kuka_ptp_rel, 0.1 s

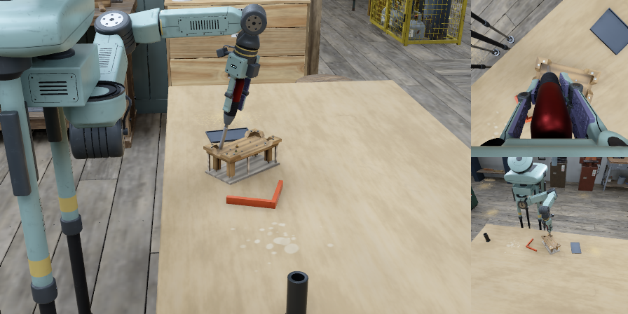R joints -95 113 84 97 71 106 -146, 534 363 215, -23 10 -97, 60 80 -6, 35. Torso joints 618. Base. Camera 476 -1224 760, 4 91 -41, 100 -4 0

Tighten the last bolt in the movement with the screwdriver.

PTP_REL {A1 2.64, A2 -0.60, A3 0.72, A4 -1.37, A5 1.20, A6 2.43, A7 -0.90}
GRIP(0.0)
